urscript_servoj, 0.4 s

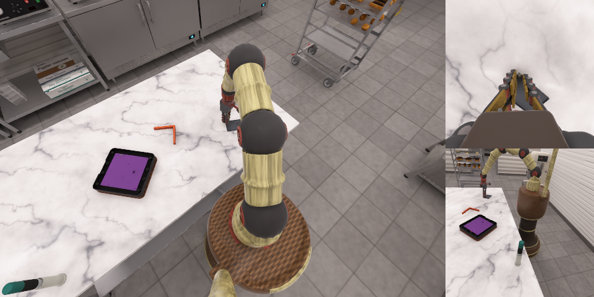R joints 31 44 31 73 3 31 -50, 590 -332 27, 4 1 -100, 27 -96 0, 14. Torso joints 281. Base. Camera 30 146 995, 38 -30 -88, -62 -78 0
servoj([0.5467, 0.7633, 0.5370, 1.2737, 0.0502, 0.5364, -0.8654])
rq_move(227)
set_torso([0.281])
set_base([0.000, 0.000, 0.0000])

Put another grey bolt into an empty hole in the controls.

servoj([0.5084, 0.8226, 0.4879, 1.2101, -0.0989, 0.6826, -0.7141])
set_base([0.000, 0.000, -0.0003])
